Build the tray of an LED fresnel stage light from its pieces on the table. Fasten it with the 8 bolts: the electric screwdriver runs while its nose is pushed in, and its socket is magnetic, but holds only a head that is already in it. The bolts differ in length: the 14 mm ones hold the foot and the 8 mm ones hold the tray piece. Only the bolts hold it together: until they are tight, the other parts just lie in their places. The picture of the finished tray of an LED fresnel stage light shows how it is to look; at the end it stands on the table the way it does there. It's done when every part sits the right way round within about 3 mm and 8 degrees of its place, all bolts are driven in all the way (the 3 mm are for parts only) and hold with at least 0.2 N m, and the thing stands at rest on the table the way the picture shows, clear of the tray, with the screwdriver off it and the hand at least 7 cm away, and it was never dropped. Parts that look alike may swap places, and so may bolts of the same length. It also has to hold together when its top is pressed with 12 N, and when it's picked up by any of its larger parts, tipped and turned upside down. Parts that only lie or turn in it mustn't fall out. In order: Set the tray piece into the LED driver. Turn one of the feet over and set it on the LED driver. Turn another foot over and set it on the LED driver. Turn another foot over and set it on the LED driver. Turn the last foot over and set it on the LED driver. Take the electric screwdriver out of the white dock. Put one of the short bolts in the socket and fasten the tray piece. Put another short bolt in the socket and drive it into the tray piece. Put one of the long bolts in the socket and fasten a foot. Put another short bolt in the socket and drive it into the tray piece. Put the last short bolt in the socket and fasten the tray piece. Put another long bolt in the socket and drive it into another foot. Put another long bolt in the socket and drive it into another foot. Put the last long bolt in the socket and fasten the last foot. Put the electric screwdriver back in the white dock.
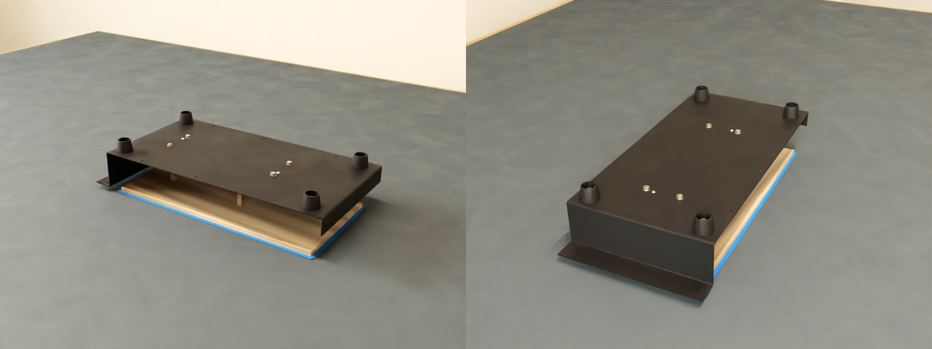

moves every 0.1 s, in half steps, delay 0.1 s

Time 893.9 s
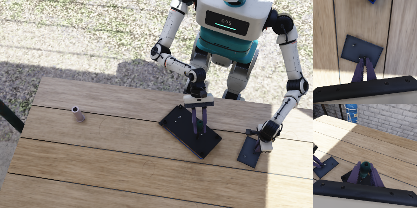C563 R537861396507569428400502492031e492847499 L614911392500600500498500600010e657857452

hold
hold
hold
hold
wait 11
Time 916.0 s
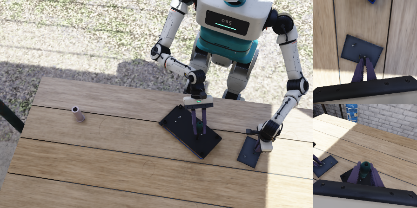C563 R537866397507568427400502492031e492850501 L614911392500600500498500600010e657857452

hold
hold
hold
hold
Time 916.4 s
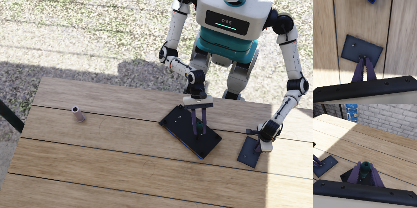C563 R537866397507568427400502492031e502858503 L614911392500600500498500600010e657857452

hold
hold
hold
hold
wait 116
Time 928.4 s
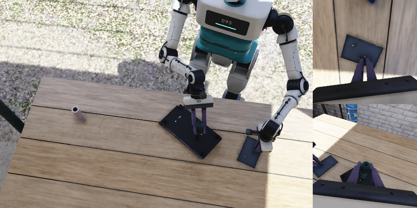C563 R537866397507568427400502492031e502858503 L614911392500600500498500600010e657857452

hold
hold
hold
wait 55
R500512500 L500504500500498500500
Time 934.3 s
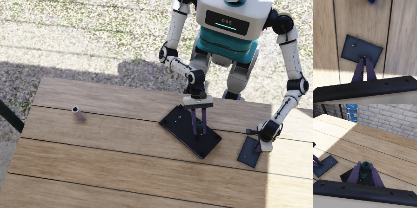C563 R537866397507568427400502492031e502858503 L614911392500600500498500600010e657857452

R500504500 L503510501500492500500
R500494500 L504516503500488500500
R499482498 L502516504
R499470498 L499514503500496500500
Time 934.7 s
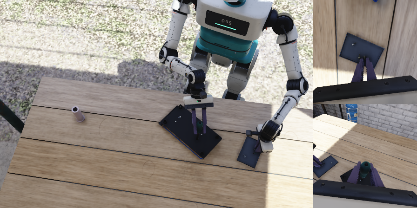C563 R537865396507569428400502492031e502858502 L615914392500600500492500600010e657858453

R500460500 L500510500
R501468502 L500510500500500500500
L500506500
R502494499
